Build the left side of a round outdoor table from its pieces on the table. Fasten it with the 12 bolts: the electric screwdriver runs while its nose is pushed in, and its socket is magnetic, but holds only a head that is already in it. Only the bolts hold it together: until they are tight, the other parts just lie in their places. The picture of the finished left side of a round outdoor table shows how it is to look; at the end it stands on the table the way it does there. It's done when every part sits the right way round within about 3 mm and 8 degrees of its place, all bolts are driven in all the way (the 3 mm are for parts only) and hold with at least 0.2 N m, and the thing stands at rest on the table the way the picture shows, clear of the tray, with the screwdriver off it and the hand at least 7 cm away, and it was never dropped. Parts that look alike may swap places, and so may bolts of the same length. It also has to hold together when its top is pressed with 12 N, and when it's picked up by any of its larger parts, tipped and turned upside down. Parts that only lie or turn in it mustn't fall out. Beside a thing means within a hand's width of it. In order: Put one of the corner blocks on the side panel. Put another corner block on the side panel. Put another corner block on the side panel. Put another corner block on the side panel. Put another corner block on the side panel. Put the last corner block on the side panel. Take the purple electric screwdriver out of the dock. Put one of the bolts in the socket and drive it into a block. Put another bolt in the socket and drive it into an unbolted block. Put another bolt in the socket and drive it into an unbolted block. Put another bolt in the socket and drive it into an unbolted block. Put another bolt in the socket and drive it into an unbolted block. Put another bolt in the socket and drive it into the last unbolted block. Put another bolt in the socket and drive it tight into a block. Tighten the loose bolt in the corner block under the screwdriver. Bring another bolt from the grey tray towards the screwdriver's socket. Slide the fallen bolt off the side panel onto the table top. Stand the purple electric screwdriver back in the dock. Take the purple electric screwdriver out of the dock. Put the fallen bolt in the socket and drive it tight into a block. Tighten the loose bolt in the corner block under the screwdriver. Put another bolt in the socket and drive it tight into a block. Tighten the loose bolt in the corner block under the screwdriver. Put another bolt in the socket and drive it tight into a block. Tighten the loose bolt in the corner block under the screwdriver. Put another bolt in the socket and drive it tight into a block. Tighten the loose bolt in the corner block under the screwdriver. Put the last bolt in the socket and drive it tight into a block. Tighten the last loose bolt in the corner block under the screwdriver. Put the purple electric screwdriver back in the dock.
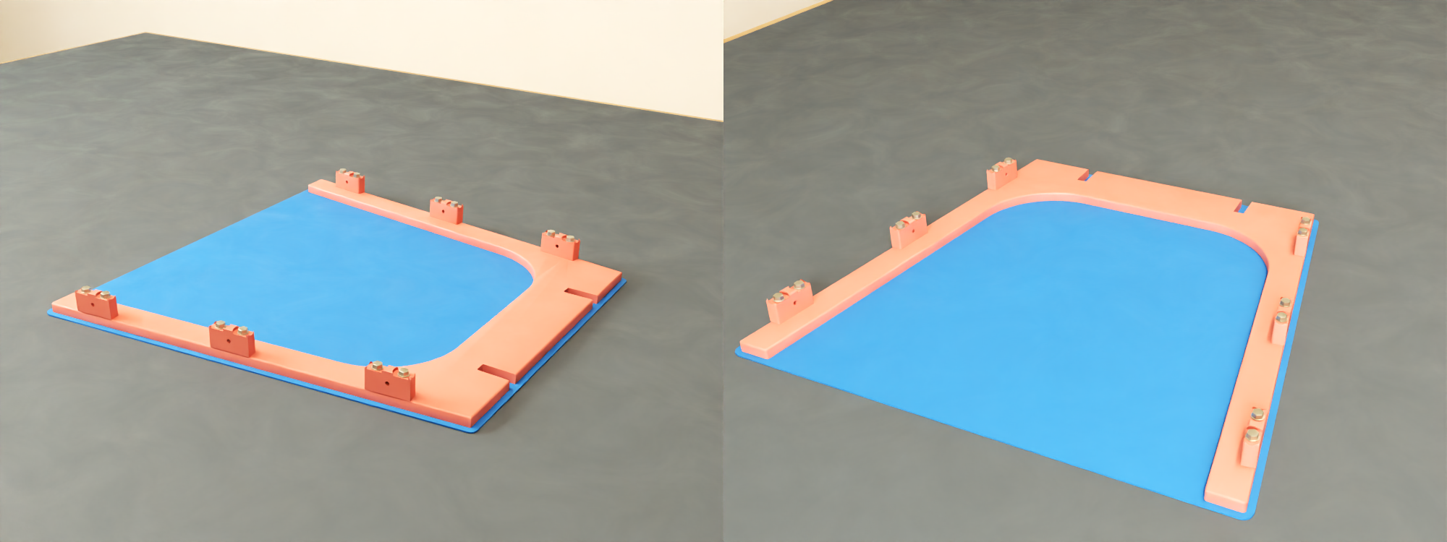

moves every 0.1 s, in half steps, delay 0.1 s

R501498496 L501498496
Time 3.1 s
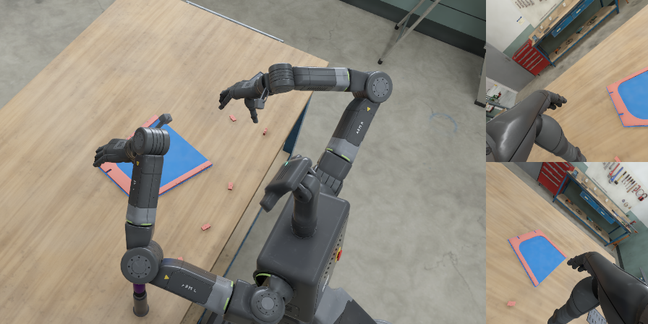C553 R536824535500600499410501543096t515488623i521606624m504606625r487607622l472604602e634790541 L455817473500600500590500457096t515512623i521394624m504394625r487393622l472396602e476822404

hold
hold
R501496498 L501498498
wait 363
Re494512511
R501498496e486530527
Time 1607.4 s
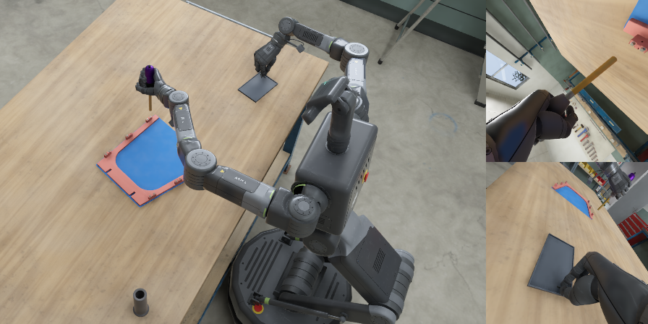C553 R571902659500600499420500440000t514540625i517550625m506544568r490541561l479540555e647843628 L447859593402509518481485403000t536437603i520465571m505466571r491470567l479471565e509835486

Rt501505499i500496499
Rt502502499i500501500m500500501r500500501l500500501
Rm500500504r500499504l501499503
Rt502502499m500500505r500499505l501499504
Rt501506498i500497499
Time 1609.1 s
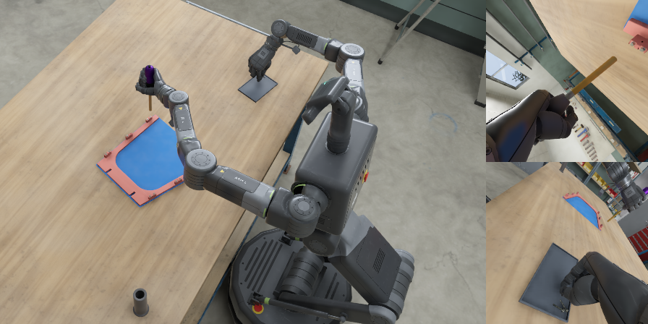C553 R566902651500600499431500428000t514539625i517551625m506544572r490541564l479539558e643845629 L447859593402509518481485403000t536437603i520465571m506466571r491470567l479471565e509835486

R488498480500488500500i502488496m500500497l501500497
R490498481500490500500m500500497r500500497l501501498
R493496484500494500500m500500497r500500497l501501498 Lr499489486
R496496489500496500500m500500497l500500498
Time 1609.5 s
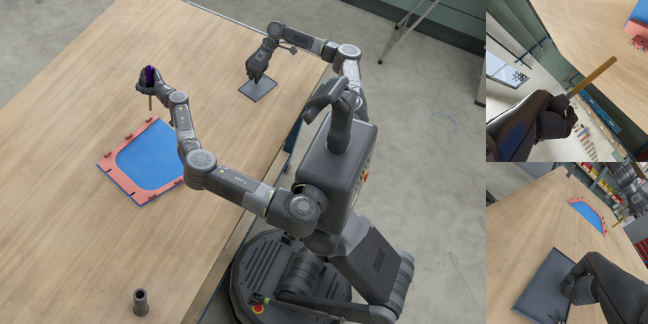C553 R563902648500600499436499423000t513541624i517550625m507544569r490541561l479540555e641846629 L447859593402509518481485403000t536437603i520465571m506466571r491470567l479471565e509835486

R498496493m500500497r500501497l500500498
R499496494500498500500m500500497l500500498
Rr500501498
Rm500501498r500501498l500501499
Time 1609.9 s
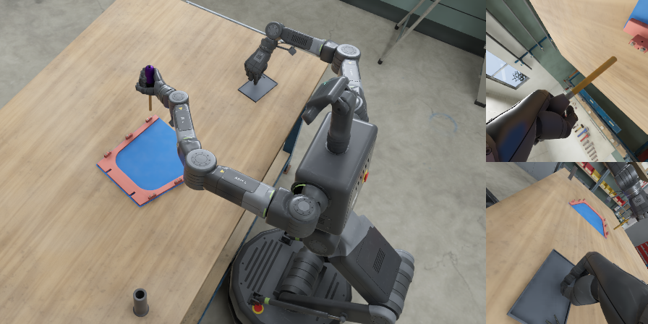C553 R563902647500600499438499422000t513541624i517550625m507544565r490541558l479540552e640846629 L447859593402509518481485403000t536437603i520465571m506466571r491470567l479471565e509835486

R501498498
Rr500501499
Rl500501499
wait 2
R500494497t503511496i502489496
R497486500t503507498i501494498m500499503r500499502l500499501
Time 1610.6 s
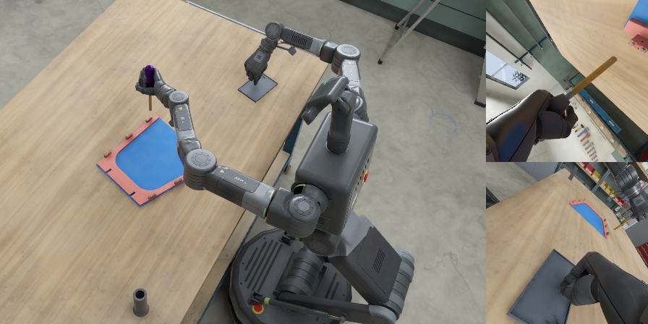C553 R563902647500600499438499421000t513541624i517550625m507545563r490543556l478542551e640846629 L447859593402509518481485403000t536437603i520465571m506466571r491470567l479471565e509835486

R493478505t503500500i500502500m500498507r500498506l501498505
R489470507t502497500i498511502m500500508r500497507l501497507
R488470506t501497500m500501507r500499507l501498507
R492476504t501498500m500500505
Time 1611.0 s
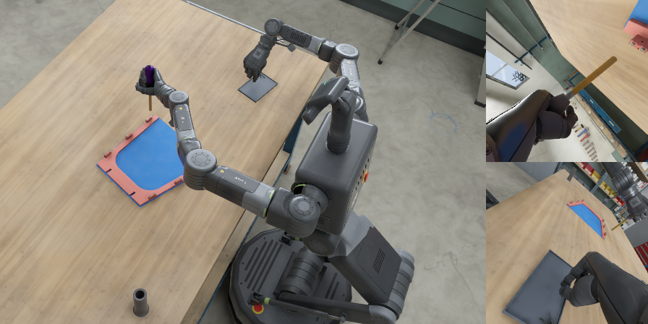C553 R561898648501600499438499421000t514538624i517552626m507544570r490540562l479539556e638846629 L447859593402509518481485403000t536437603i520465571m506466571r491470567l479471565e509835486

R496482502i499506500r500500502 Lm499491487
Ri499504500r500500502l500500501
R498492499i499504500
Ri499504500
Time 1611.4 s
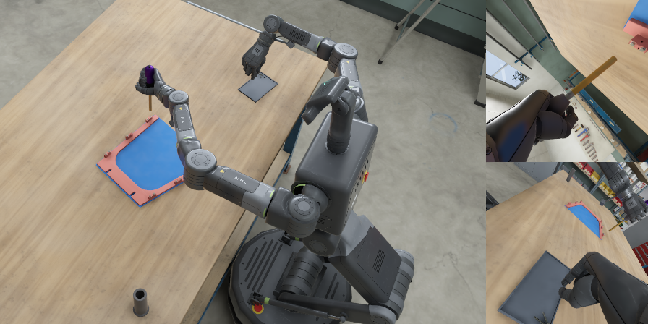C553 R560896649500600499438499421000t515537625i516555626m507543574r490540566l479539559e637845629 L447859593402509518481485403000t536437603i520465571m505466571r491470567l479471565e509835486

Ri499504500
Ri499504500
R503496497i499505500
Ri499505500
Ri499505500
Ri499505500
Ri499505500
Ri499505500 Lm500490488
Ri499504500
Ri499504500
Ri499504500
Ri499505500
Ri499505500 Lr498489486
Ri499505500
Ri499505500
Ri499505500
Ri499505500
Ri499505500
Ri499505500
Ri499505500 Lm500491487
Ri499505500
Ri499504500 Lr499489486
Ri499504500
Ri499504500
Ri499505500
Ri499505500
Ri499505500
Ri499505500
Ri499505500
Ri499505500
Ri499505500 Lr499489485
Ri499505500
Ri499505500
Ri499505500
Ri499504500
Ri499504500
Ri499504500
Ri499505500 Lr499489486
Ri499505500 Lm500490488
Ri499505500
Ri499505500
Ri499505500 Ll500490483
R501496498i500502499
R504496508t500499500i500504499 Li502492486
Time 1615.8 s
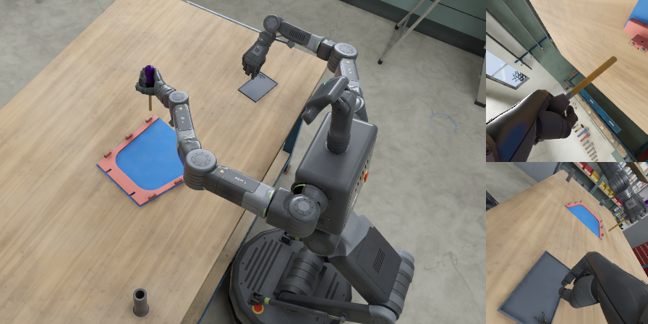C553 R560895649500600499438499421000t515536625i516555626m507543574r490540566l479539559e636845629 L447859593402509518481485403000t536437603i520465571m506466571r491470567l479471565e509835486

R508498519e492494501
R513498529500502500500
R515498535
R515496538502504501500
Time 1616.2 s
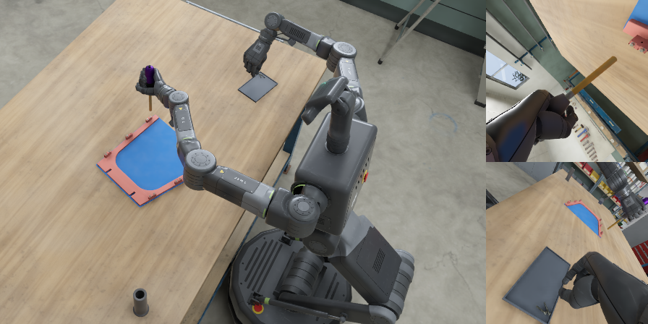C553 R561895653501600499438499422000t515536625i516558625m507543574r490540566l479539559e635844630 L447859593402510518481485403000t536437603i520465571m506466571r491470567l479471565e509835486

R515496538
R515496535
R513496529500502500500
R509498518
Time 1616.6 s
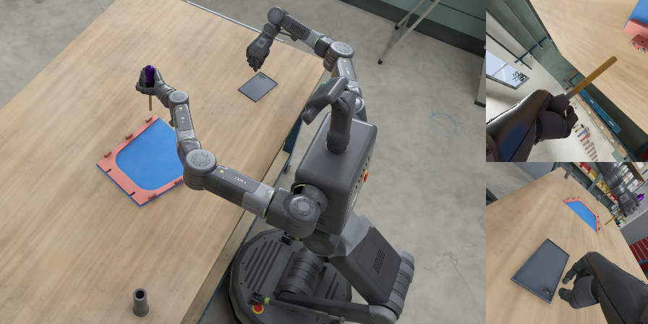C553 R564895660500600499436499423000t515536625i516558625m507543574r490540566l479539559e632845630 L447859593402509518481485403000t536437603i520465571m506466571r491470567l479471565e509835486

R505498509
R503496503 Li501491486
R503496500
hold
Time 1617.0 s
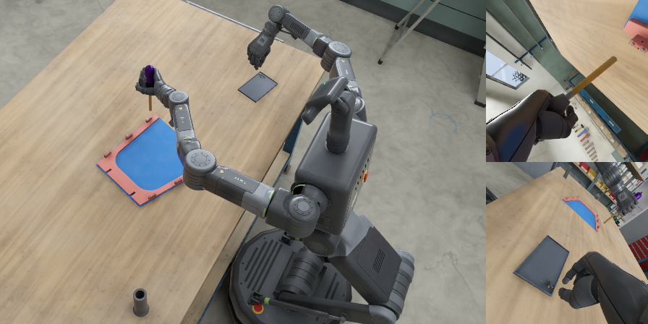C553 R565895664500600499436499423000t515536625i516558625m507543574r490540566l479539559e630845630 L447859593402509518481485403000t536437603i520465571m506466571r491470567l479471565e509835486

hold
R501496498
hold
Lm499491487
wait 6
Lr498489486
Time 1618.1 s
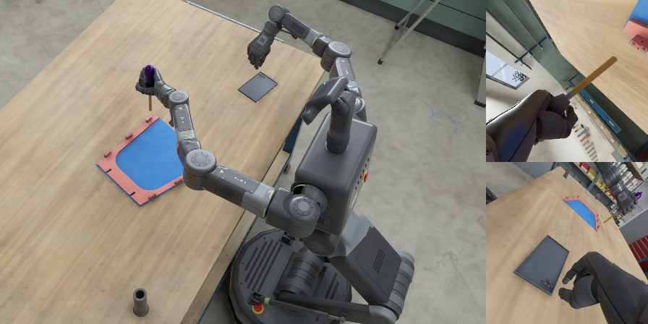C553 R565895664500600499436499423000t515536625i516558625m507543574r490540566l479539559e630845630 L447859593402509518481485403000t536437603i520465571m505466571r491470567l479471565e509835486

hold
hold
hold
hold
Lm500490488l500490482
hold
hold
hold
Lr499489486
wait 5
Lr499489487
hold
hold
hold
R504500495
R506504492
R508506491
R508506491
R508506491 Lr499489486
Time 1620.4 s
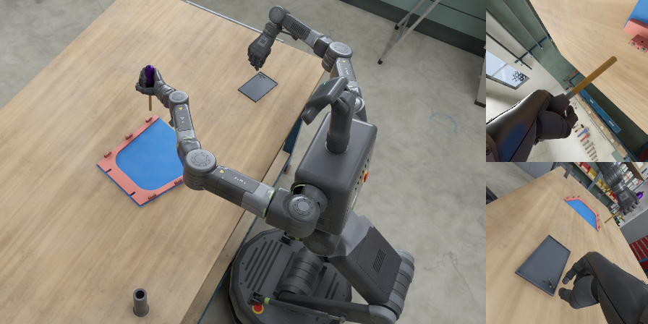C553 R566897663500600499436499423000t515536625i516558625m507543574r490540566l479539559e632845630 L447859593402509518481485403000t536437603i520465571m505466571r491470567l479471565e509835486

R508506491
R506506492 Lm500491487
R506506492
R505508494
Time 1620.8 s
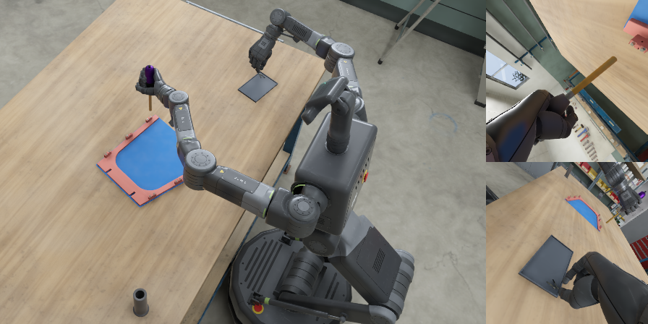C553 R567898662500600499436499423000t515536625i516558625m507543574r490540566l479539559e634845630 L447859593402509518481485403000t536437603i520465571m505466571r491470567l479471565e509835486

R504508495
R503508497 Li501491486
R501508498
Ll499490482
